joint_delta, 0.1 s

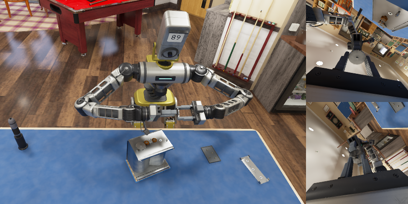R joints 54 51 -51 119 -41 37 -118, 381 -13 1095, 0 100 0, -50 0 -87, 25. L joints 69 56 -69 119 -23 31 -57, 382 15 1095, 1 -100 0, 96 1 -29, 48. Torso joints 362. Base. Camera 1084 -290 1759, -75 18 -63, 15 98 11

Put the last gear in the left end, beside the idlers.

R496505505501504504497502 L500500500500500500500490 B500500500
